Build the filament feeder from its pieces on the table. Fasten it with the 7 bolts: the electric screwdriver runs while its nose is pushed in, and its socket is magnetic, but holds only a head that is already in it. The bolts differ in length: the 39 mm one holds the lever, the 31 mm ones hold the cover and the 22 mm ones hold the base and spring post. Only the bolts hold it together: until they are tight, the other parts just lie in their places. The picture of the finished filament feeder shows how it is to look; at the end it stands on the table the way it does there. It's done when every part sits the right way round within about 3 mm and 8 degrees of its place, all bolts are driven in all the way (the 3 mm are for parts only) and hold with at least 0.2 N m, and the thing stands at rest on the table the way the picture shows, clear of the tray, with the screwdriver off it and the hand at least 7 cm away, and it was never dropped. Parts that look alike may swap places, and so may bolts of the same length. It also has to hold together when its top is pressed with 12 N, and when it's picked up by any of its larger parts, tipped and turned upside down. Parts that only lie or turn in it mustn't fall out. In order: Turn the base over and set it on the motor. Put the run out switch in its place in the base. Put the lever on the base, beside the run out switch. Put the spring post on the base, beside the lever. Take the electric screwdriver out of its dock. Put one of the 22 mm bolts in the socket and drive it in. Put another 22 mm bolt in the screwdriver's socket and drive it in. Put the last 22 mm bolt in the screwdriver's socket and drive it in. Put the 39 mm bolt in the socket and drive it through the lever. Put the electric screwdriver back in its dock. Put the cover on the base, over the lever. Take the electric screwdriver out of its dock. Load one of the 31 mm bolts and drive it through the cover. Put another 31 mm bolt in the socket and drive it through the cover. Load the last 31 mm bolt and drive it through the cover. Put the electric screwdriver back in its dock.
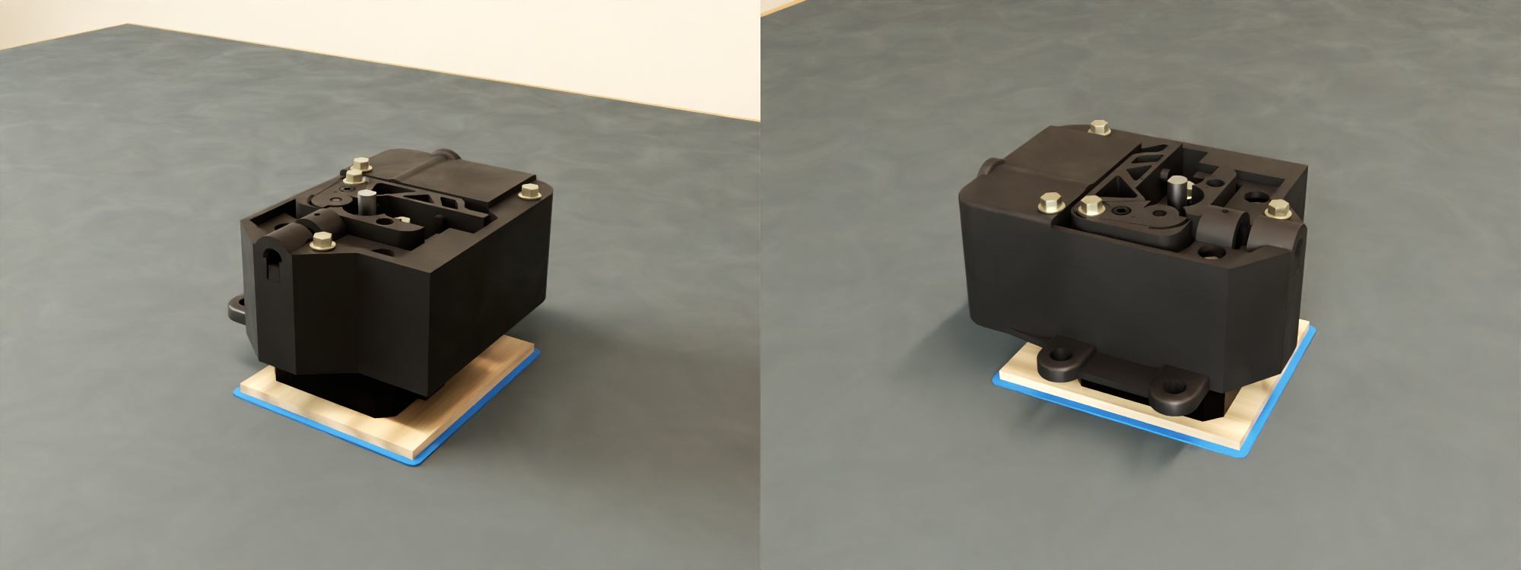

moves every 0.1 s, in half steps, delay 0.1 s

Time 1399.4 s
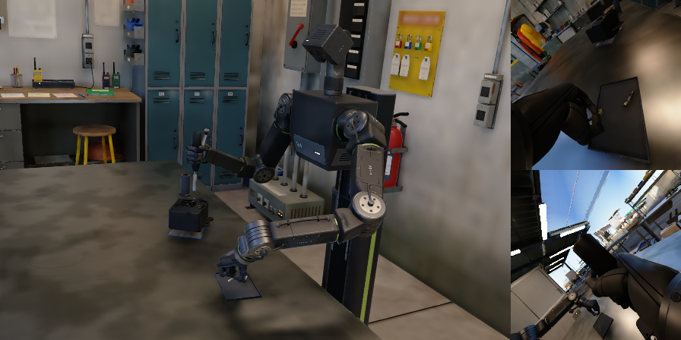C516 R466608652565493424425483436000t530552587i516529562m504528562r493524558l482523558e517641733 L499667549507599513579503438000t515465589i516454590m506462553r492464547l482465543e581614551

L476478535542478496500
L475480537543478494500
Rt499511493 L475482537542478496500
Ri501510482 L477482538542480496500t503488493
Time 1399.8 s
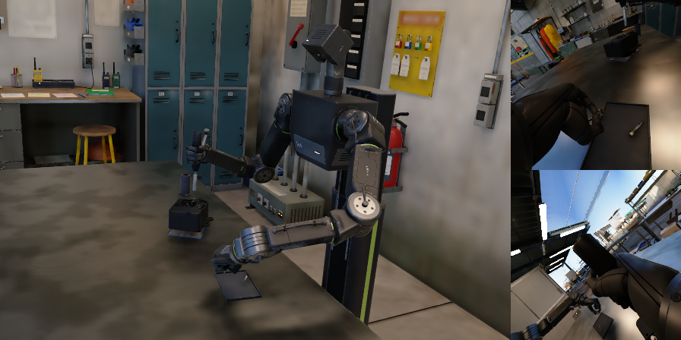C516 R466608652565493424425483436000t530552587i516529562m505528562r493524558l483523558e517641733 L494663556506591540587515452000t514465589i516454590m506462553r492464547l482465543e577615552

Rm500508482l499512480 L477482538542480496500
L477482538543478494500
L477482538543478494500
L477482538543478494500
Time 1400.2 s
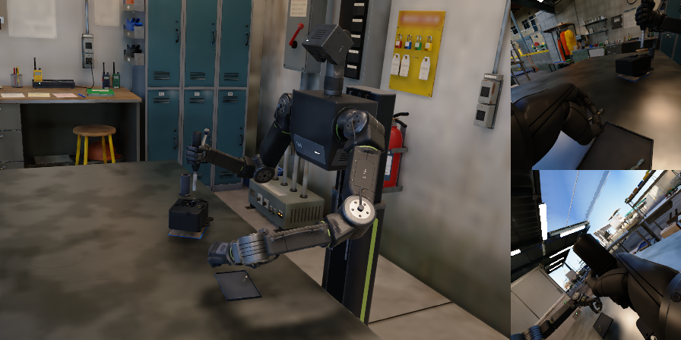C516 R466608652565493424425483436000t530553587i516529562m505528562r493524558l483523558e517641733 L489659563503578562592522468000t515465589i516454590m506462553r492464547l482465543e575619555

L476482540542478496500
R504492487 L476482540542478496500e498520519
R510484467500496500500m499508481 L478482540542478496500
R515472436500494500500 L479482539542480496500
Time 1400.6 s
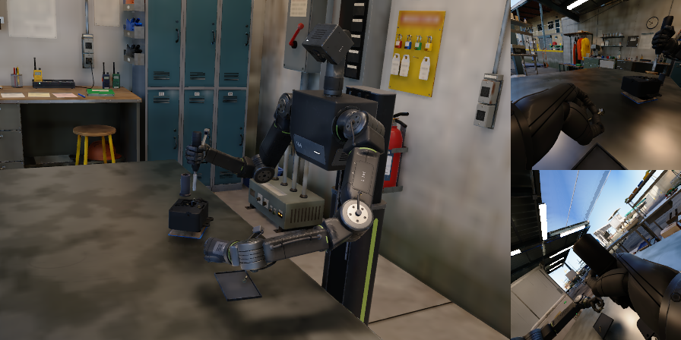C516 R466607651565493425425483436000t530553587i516529562m505528562r493524558l483523558e517641733 L485656570496561579596525486000t515465589i516454590m506462553r492464547l482465543e575623558

R519462411502492501500 L479482539544480497500
R523454393501492503500l498511480 L481482540545478495500
R527450386501490503500t498511493 L480482541543478494500
R528448383502490501500 L481482544543478494500
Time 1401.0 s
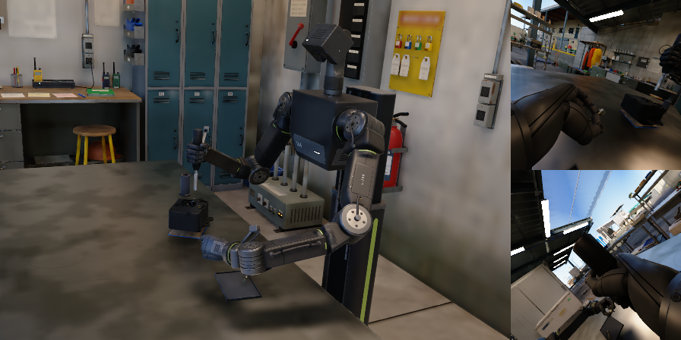C516 R469602636569493428428483433000t530553587i516529562m504528562r493524558l482523558e511641726 L480652577487540591597524504000t515465589i516454590m506462553r492464547l482465543e575627562

R528448383502490501500m500508482 L482482542542478496500
R527450384502492501500 L479482543542478496500t502488493i503513490
R529450385500492500500 L479480543542478496500
R529448385500492500500i502510482e450466420 L479482543543478494500
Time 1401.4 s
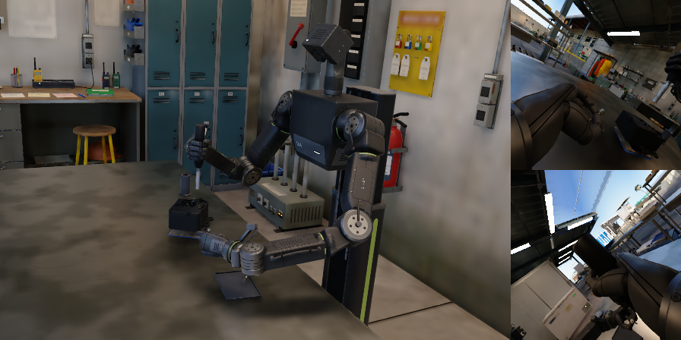C516 R473594616574493433433483428000t530553587i516529562m504528561r493523558l482523558e503638712 L476649584476517595596518521000t515465589i516454590m506462553r492464547l482465543e578632568

R529444385501492503500e435450433 L481482544543480494500
R530446388501492503500e424434445 L481482544542480496500
R528448391501492503500e424424450 L479482543542480496500
R524464409502494501500e445436453 L482484538535482497500
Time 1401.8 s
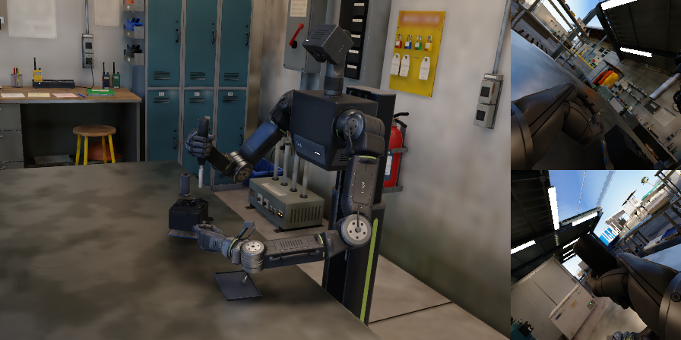C516 R478586599577493437437483424000t530553587i516529562m504528561r493523558l482523558e493631700 L473646590466498594594509534000t515465589i516454590m506462553r492464547l482465543e580637575

R518482431502496501500m501508482 L487488531529486496500
R511494459 L492492521519490498500
Rt498511492
R503498495
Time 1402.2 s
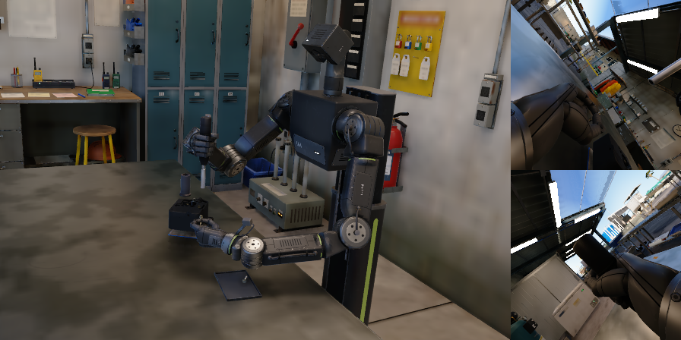C516 R481582586580493440440483422000t530553587i516529561m505527561r493523558l482523558e487623692 L469643595457481588590500543000t515465589i516454590m506462553r492464547l482465543e581641582

hold
Rl499512480
Rm500508483r498511485
Rt498510494
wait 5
Rl499512481
hold
Rm499508483
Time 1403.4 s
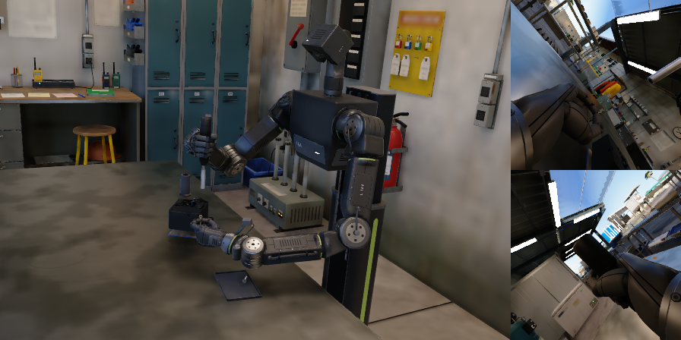C516 R481582585580493440440483422000t530553587i516529561m505527561r492524558l483523558e487623692 L469643595457480588590499544000t515465589i516454590m506462553r492464547l482465543e581642582

Rl498511481
hold
hold
Rr499511484
hold
hold
Rm500509484
Rl499512481
hold
hold
hold
Rm501508484
hold
hold
hold
hold
hold
Li503514490
Rm500508484l498511481
hold
hold
hold
hold
hold
hold
Rm499509484
hold
hold
hold
Rl499512481
hold
hold
Rm500509484
hold
hold
hold
hold
hold
Rm501509484
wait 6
Rm500508484l498511481
hold
hold
hold
Rr499511484
hold
Rm499509484
hold
hold
hold
Lt501488493
Rl499512481
hold
Rm500509484
hold
hold
hold
hold
hold
Rm501509484
hold
hold
hold
hold
Li503514489
Rm500509484
hold
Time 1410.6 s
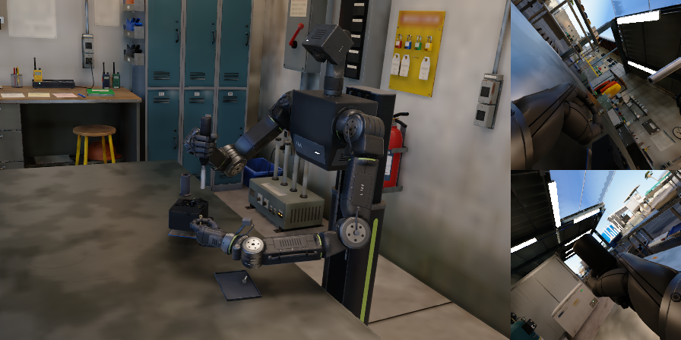C516 R481582585580493440440483422000t530553587i516529562m505528561r493524558l483523558e487623692 L469643595457480588590499544000t515466589i516455590m506462553r492464547l482465543e581642582

hold
Rl498511481
hold
Rm499509484
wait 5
Rr498511484
Rm500509484
hold
hold
Rl499512481
hold
hold
Rm501509484r499511484
hold
hold
L501498503499496502500
L501496503501490503500
L501492503500480504500
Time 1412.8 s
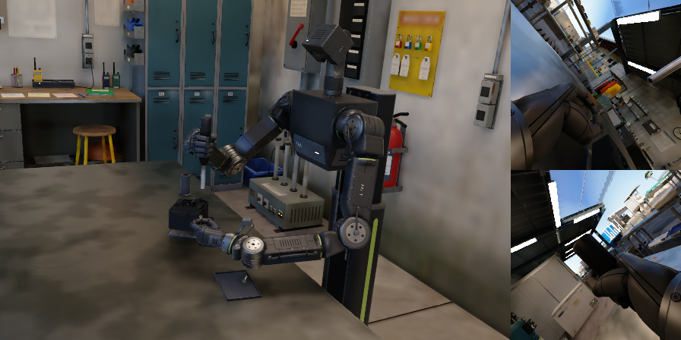C516 R481582585580493440440483422000t530553587i516529562m505528561r493524558l483523558e487623692 L469643595456480588589500545000t515466589i516455590m506462553r492464547l482465543e581642583

L503488504501470507500
R501510503500504500500m500509484 L503486504500464509500
R499530502500510500500 L502486505500460509500
R497552501502516501500 L503488504501462507500
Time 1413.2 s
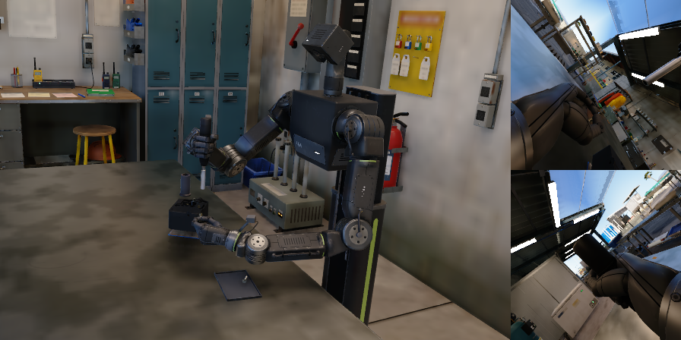C516 R481583585579493439439483423000t530553587i516529561m505528561r493524558l483523558e487623692 L469641595443478579581503559000t515466589i516455590m506462553r492464547l482465543e584645589

R496568500501520503500 L503490504501466507500
R494564499501518503500 L504492502502474505500
R496548500m499509484 L501494503502482505500
R499528502 L501494503t502488494
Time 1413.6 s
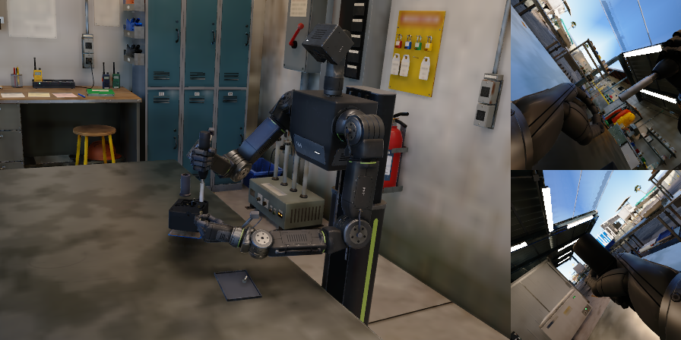C516 R480592584573493432432483429000t530553587i516529561m505528561r493524558l483523558e492628694 L469640595431476568569505572000t515466589i516455590m506462553r492464547l482465543e586648601

R502516501 L500494500
hold
R502502501l498511481 L502496501
hold
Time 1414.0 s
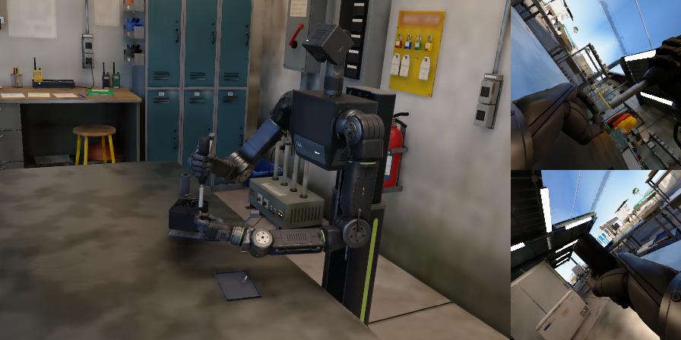C516 R479597584571493430430483430000t530553587i516529561m504528561r493524558l483523558e494630695 L468639595429475565566506575000t515466589i516455591m506462553r492464547l482465543e586648604

Rm500509484
R503498504500500500500
hold
hold
R502496501
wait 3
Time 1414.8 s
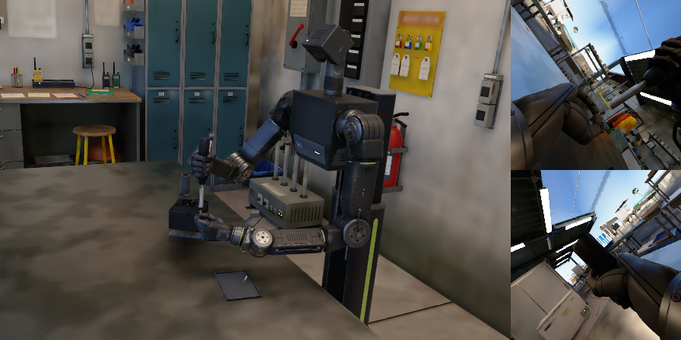C516 R479597584571493430430483430000t530553587i516529561m504528561r493524558l482523558e494631695 L468639595429475565566506575000t515466590i516455591m506462553r492464547l482465543e586648604

Rl499512481
hold
Rm501509484
hold
hold
hold
Rm500509484
hold
hold
hold
hold
hold
hold
Rm499509484
hold
hold
Ri502510483
hold
hold
Rm500509484
hold
hold
hold
hold
hold
hold
Rl498511481
hold
hold
hold
Rm501509484
hold
hold
hold
hold
Rl499512481
Rm500509485
hold
hold
hold
Rm499509484
hold
hold
hold
hold
hold
hold
Rm500509484
hold
hold
hold
hold
hold
hold
Ri502509482l498511481
hold
hold
Rm501509484r499511485
hold
hold
hold
hold
Rm500509484l499512481
hold
hold
hold
hold
Rm499509484
hold
Ri501510482
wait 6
Rm500509484l498511481
hold
hold
hold
hold
hold
Ri502509482m501509484
hold
hold
Rl499512481 L502498501499498497500
L502496501500496496500
L502496501502496492500
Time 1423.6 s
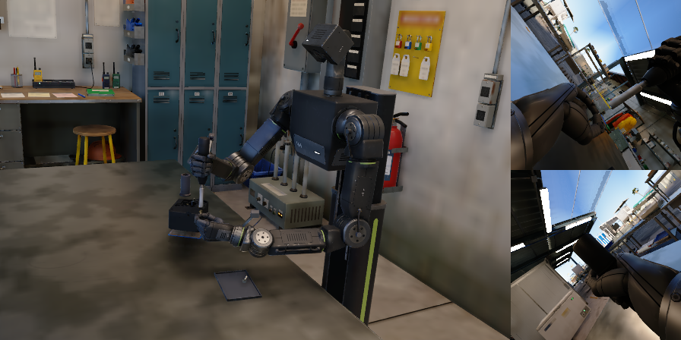C516 R479597584571493430430483430000t530553587i516529561m505528561r493524558l482523557e494630695 L468639595429475565566506575000t515466590i516455591m506462553r492464547l482465543e586648604

Rm500508484r498511484 L504496502500494491500
L504496502500496491500
L504492502
L502490501
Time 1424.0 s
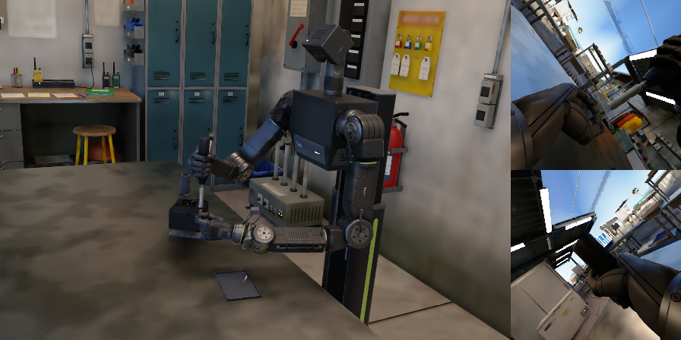C516 R479597584571493430430483430000t530553587i516529561m505528561r492524558l483523558e494630695 L468639595425478563564502577000t515466590i516455591m506462553r492464547l482465543e588648602

Rm499509484 L502486501
L502488501
L502488501
hold
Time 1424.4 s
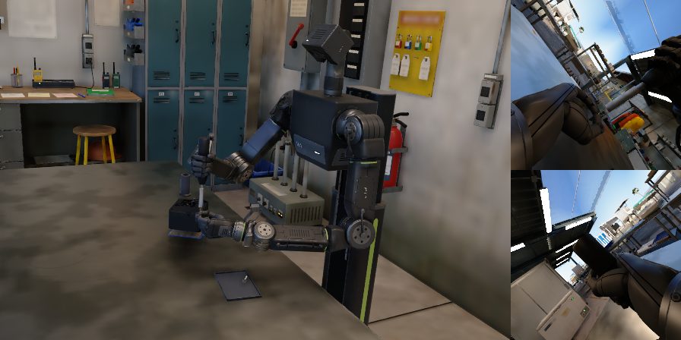C516 R479597584571493430430483430000t530553587i516529561m504528561r492524558l483523558e494630695 L468637595425479563564501577000t515466590i516455591m506462553r492464547l482465543e589648600

Rr499511484 L502492501
L502494501t503488494
L502494501
Rm500508484
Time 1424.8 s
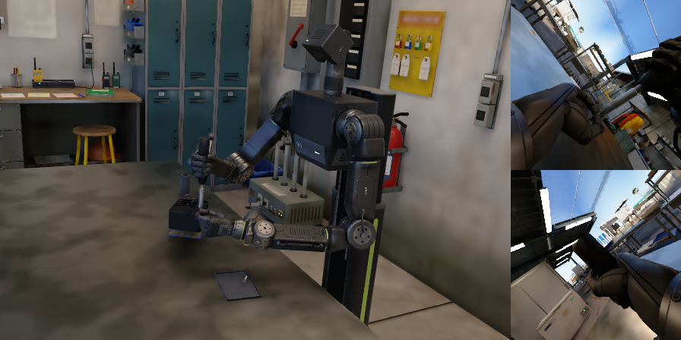C516 R479597584571493430430483430000t530553587i516529561m504528561r493524558l483523558e494630695 L468636594425479563564501577000t515466590i516455591m506462553r492464547l482465543e589647599

L502496501
L501496503504494497500
L502496505511480492500
L502498505510484494500
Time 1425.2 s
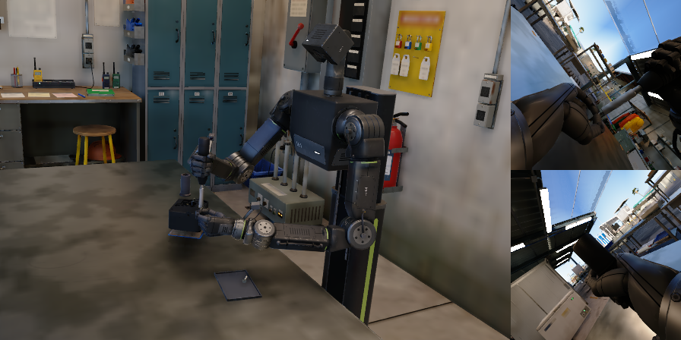C516 R479597584571493430430483430000t530553587i516529561m504528561r493524558l483523558e494631695 L468636594425479562563501577000t515466590i516455591m506462553r492464547l482465543e589647599

L501498503499502502500
Rm501508484 L498498499487522509500
Rl498511481 L497498496480532515500
L499498497487524509500
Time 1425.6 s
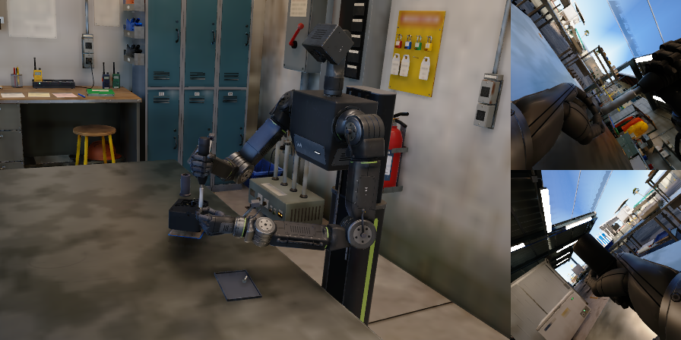C516 R479597585572493430430483430000t530553587i516529561m505528561r493524558l483523558e494631695 L468635595423479561562500578000t516466590i516455591m506462553r492464547l482465543e589648599

L502498501500502500500
L505498504507486495500t501488493
L505496504507486495500
hold
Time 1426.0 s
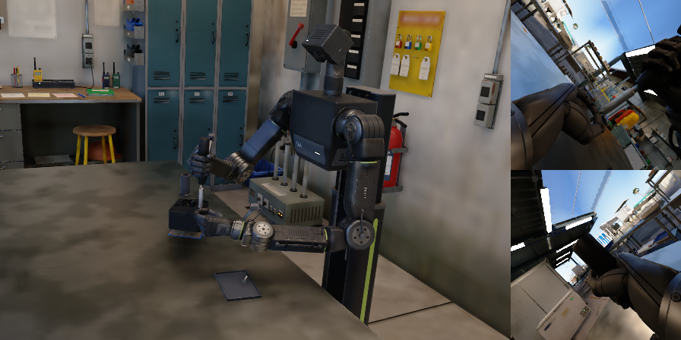C516 R479597584572493431431483430000t530553587i516529561m505528561r493524558l482523557e494630695 L468635594428479566567504575000t516466590i516455591m506462553r492464547l482465543e588647598

Rm500508484 L501498503503498499500
hold
hold
hold
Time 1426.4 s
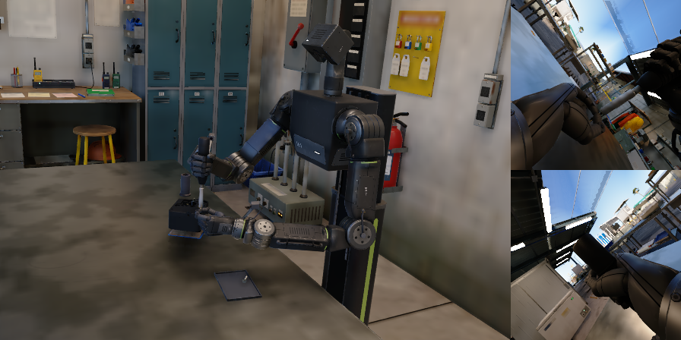C516 R479597584572493430430483430000t530553587i516529561m505528561r493524558l482523557e494630695 L468635595425479563564501577000t516466590i516455591m506462553r492464547l482465543e589647599

Rl499512481
hold
Rm499508484 L502498501i503514488
hold
hold
hold
hold
hold
Rr499511485
Rm500508484
hold
hold
hold
hold
hold
Rm501508484
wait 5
Rm500508484
hold
hold
hold
hold
Ri502510483
Rm499508484
Rl498511482
hold
hold
hold
Rr499511484
Lt500488493
Rl499511481
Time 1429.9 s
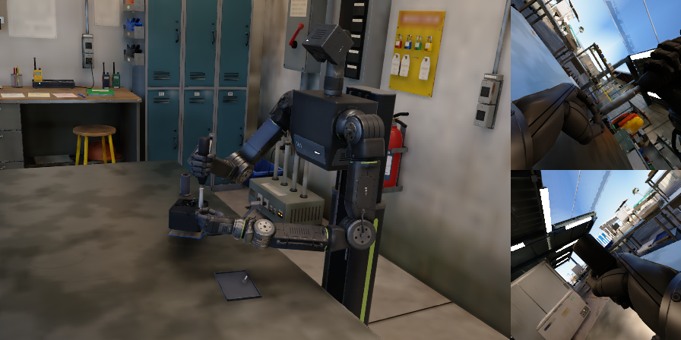C516 R479597584572493430430483430000t530553587i516529562m504528561r493524558l482523558e494630695 L468635595425479563564501577000t516466590i516455591m506462553r492464547l482465543e589647599

Rm500508483
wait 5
Rm501509484
hold
hold
Ri501509482
hold
hold
Rm500509484
hold
Rr498511484 Lt500493496i502509493
Lt500499499i500502499
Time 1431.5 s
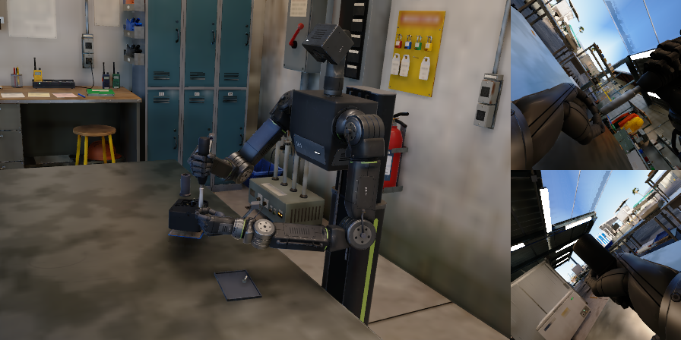C516 R479597584571493430430483430000t530553587i516529561m505527561r493524558l482523558e494630695 L468635595425479563564501577000t516466590i516455591m506462553r492464547l482465543e589647599

Lt500501500i500499500
Rm499509484 Lt500502500i500498500
Lt500502500i500497500
Lt500503500i500497500
Lt500507501i499493500m500501503r500500501l500500501
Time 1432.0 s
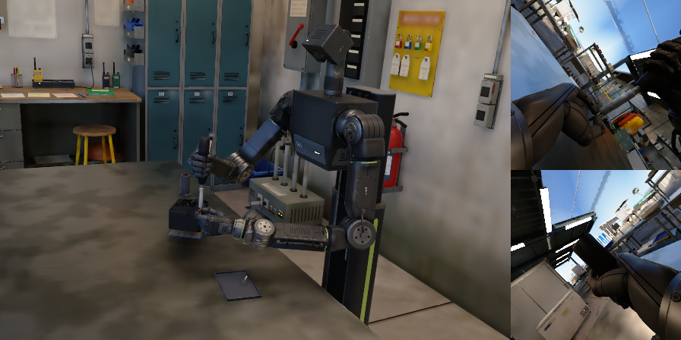C516 R479597584572493430430483430000t530553587i516529561m504527561r492524558l482523558e494630695 L468635595425479563564501577000t515468590i516452591m506462553r492464547l482465543e589647599

Rl499511480 Lt499507501i499494501m500500505r500503503l501502503
Rm500509484r499511484 Lm500500505r500501505l500502504
Rt499510494 Lm500500505r500501503l500501502
Ri502509482 Li500499500m500500504r500500502l500500501
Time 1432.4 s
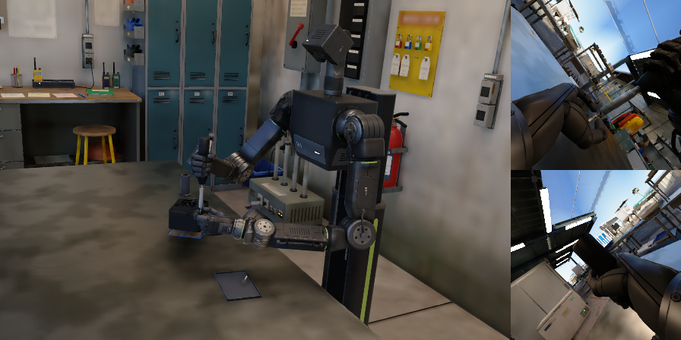C516 R479597584571493430430483430000t530553587i516529561m504527561r493524558l482523557e494630695 L468635595425479563564501577008t515475590i515446592m506463558r492466551l482467546e589647599

Lt500501500m500501504r500500502l500500501
R496496507
R484494519 Lr500500502l500500501
R468496538 Lr500500502l500500503
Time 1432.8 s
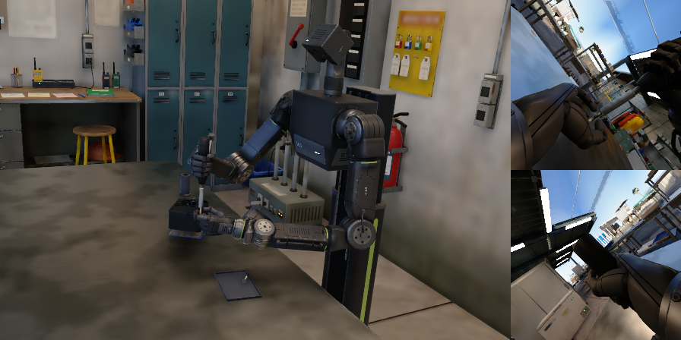C516 R479597585571493430430483430000t531553587i516529561m504527561r493524558l482523557e494630695 L468635595425479563564501577009t515476590i515445591m506464562r492466553l482467547e589647599

R451502563502502501500m501509484e490500544
R441508585500504500500t498510493
R435512597500506500500
R435514602500506500500
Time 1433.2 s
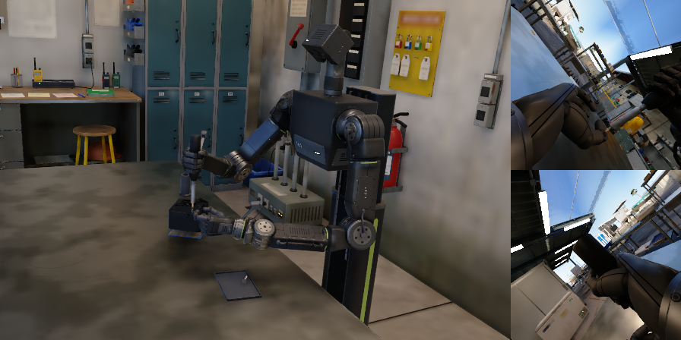C516 R471597595570493429429484431000t531553587i516529561m505527561r493524558l482523557e493631701 L468635595425479563564501577009t515476590i515445591m506464562r492466555l482467550e589647598

R436514604500506500500e501502567
R438514605499506502500
R438516605499506502500m500509484
R443518599500506500500
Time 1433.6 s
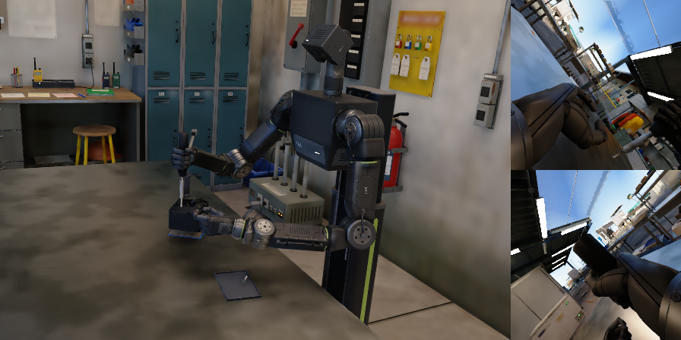C516 R459600612567492426426484434000t530553586i516529561m505527561r493523558l482523557e494632712 L468635595425479563564501577009t515476590i515445591m506464562r492466555l482467550e589647598

R453522584500504500500
R466526561
R481526535m499509485r499511485l499512481
R491520514
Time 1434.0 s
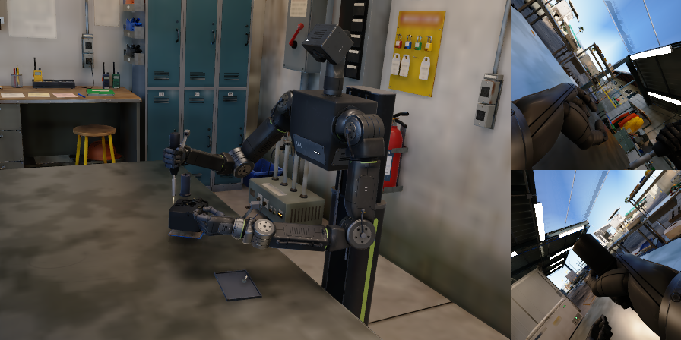C516 R451604625565492425425484436000t530553586i516529561m505527561r493523558l482523557e495632720 L468635595425479563564501577009t515476590i515445591m506464562r492466555l482467550e589647598

R498512504
R500506500t497510494
hold
Ri502510483
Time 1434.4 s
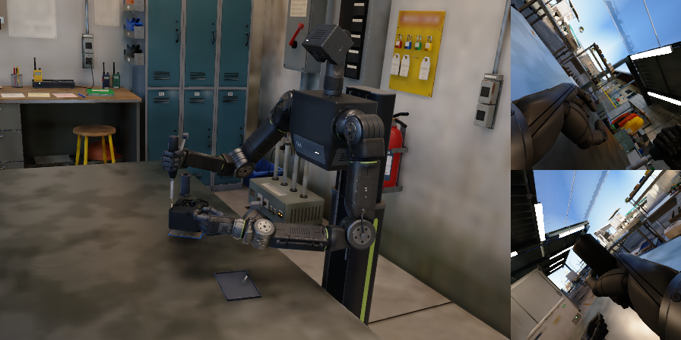C516 R450607626565492425425483436000t530553587i516529561m504527561r493524558l483523557e496633720 L468635595425479563564501577009t515476590i515445591m506464562r492466555l482467550e589647599

Rt498510494
Rm500509485
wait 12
Rt499510493
hold
hold
Ri501510483
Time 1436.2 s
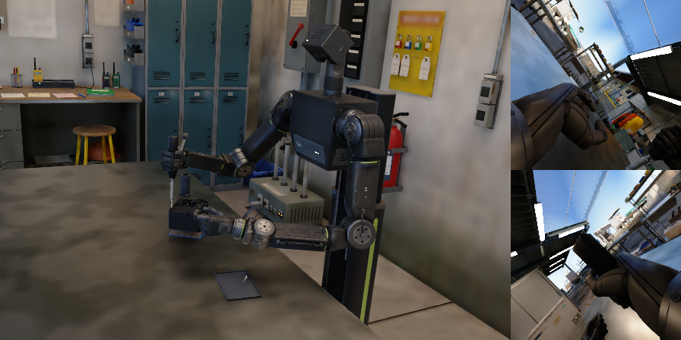C516 R450607626565492425425483436000t530553587i516529561m505527561r493524558l482523557e496633720 L468635595425479563564501577009t515476590i515445591m506464562r492466555l482467550e589647599

hold
hold
hold
Rt498510494
hold
hold
Rl498511481
hold
hold
hold
hold
Rl499512481
Rt498510494
hold
Ri502509483
hold
hold
hold
hold
hold
Rm500509486
hold
hold
Rt498510493
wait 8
Rm500509485
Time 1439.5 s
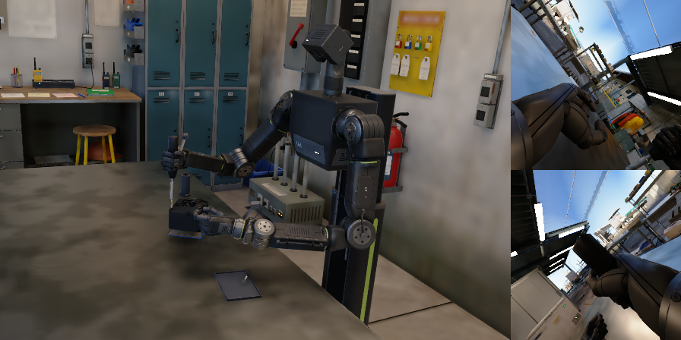C516 R450607626565492425425483436000t530553586i516529561m505528561r493524558l482523557e496633720 L468635595425479563564501577009t515476590i515445591m506464562r492466555l482467550e589647599

hold
hold
hold
hold
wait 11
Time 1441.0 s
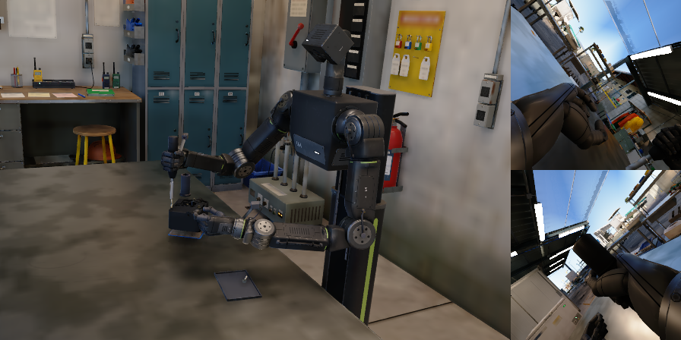C516 R450607626565492425425483436000t530553586i516529561m505527561r493524558l482523557e496633720 L468635595425479563564501577009t515476590i515445591m506464562r492466555l482467550e589647599

hold
hold
hold
Ri502509482
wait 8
Rt497510494m499509485
hold
hold
R506500501502502501500t498510494
R506502501m500509485
R504504502
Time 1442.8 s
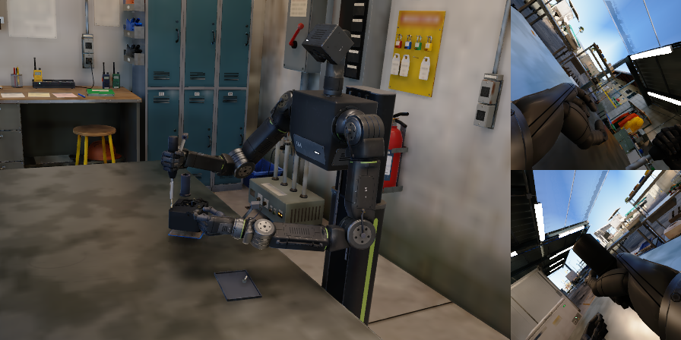C516 R450607626565492425425484436000t530553587i516529561m504527561r493524558l482523557e496633720 L468635595425479563564501577009t515476590i515445591m506464562r492466555l482467550e589647599

R502504501
R502504501
R503504499
R504504500
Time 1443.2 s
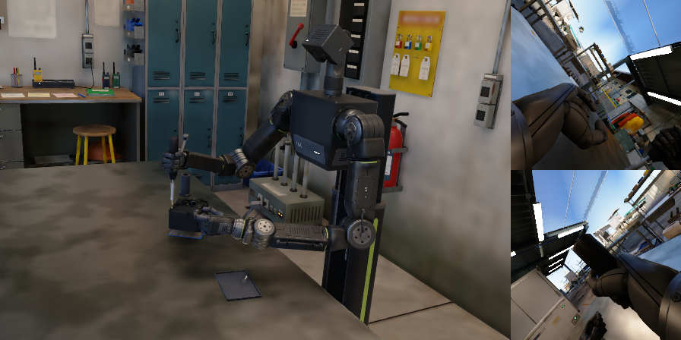C516 R450608626565492424424484437000t530553587i516529561m504527561r493524558l482523557e497633720 L468635595425479563564501577009t515476590i515445591m506464562r492466555l482467550e589647599

R504504502
R504504502i501510483
R502504501
R503504499
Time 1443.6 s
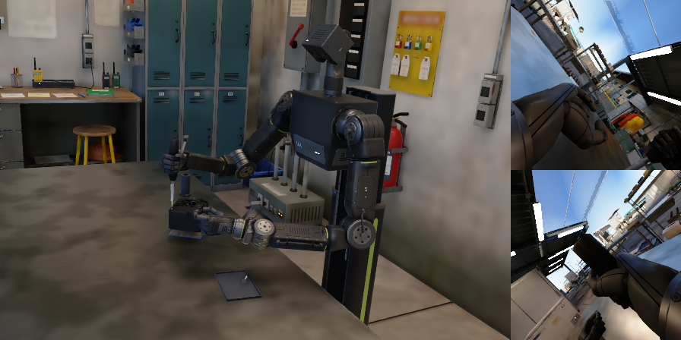C516 R450609626565492424424484437000t530553587i516529561m504527561r493524558l482523557e497634720 L468635595425479563564501577009t515476590i515445591m506464562r492466555l482467550e589647599

R503506499
R504508500
R504508502
R502510501m500509485
